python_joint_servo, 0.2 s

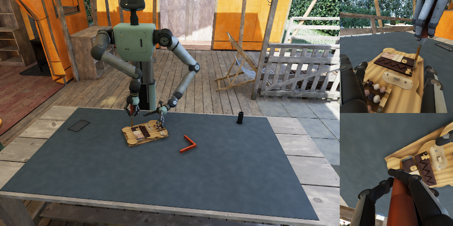R joints 87 -6 -119 87 -74 -7 90, 454 17 151, 12 -20 -97, -7 97 -21, 25, tips 0 -12 142, 23 -9 143, 0 30 147, -23 -2 145. L joints -15 47 -44 97 14 21 118, 420 164 93, 74 -64 -21, -65 -76 0, 126, tips 0 76 145, 23 -102 130, 0 -74 147, -23 -102 129. Torso joints 866. Base. Camera 1806 425 987, -85 -7 -52, -8 100 0
right.servo_j([1.522, -0.105, -2.070, 1.518, -1.283, -0.128, 1.563])
right.gripper.move(0.025)
right.move_thumb(0.000, -0.012, 0.142)
right.move_index(0.023, -0.009, 0.143)
right.move_middle(0.000, 0.030, 0.147)
right.move_ring(-0.023, -0.002, 0.145)
left.servo_j([-0.266, 0.827, -0.765, 1.691, 0.241, 0.365, 2.059])
left.gripper.move(0.126)
left.move_thumb(0.000, 0.076, 0.145)
left.move_index(0.023, -0.102, 0.130)
left.move_middle(0.000, -0.074, 0.147)
left.move_ring(-0.023, -0.102, 0.129)
torso.move(0.866)
base.move(0.000, 0.000, 0.000)

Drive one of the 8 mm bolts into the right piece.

right.servo_j([1.519, -0.105, -2.071, 1.517, -1.279, -0.132, 1.562])
right.gripper.move(0.010)
right.move_thumb(0.000, 0.011, 0.129)
right.move_index(0.023, -0.010, 0.142)
right.move_middle(0.000, -0.003, 0.136)
right.move_ring(-0.023, -0.005, 0.144)
left.move_index(0.023, -0.103, 0.128)
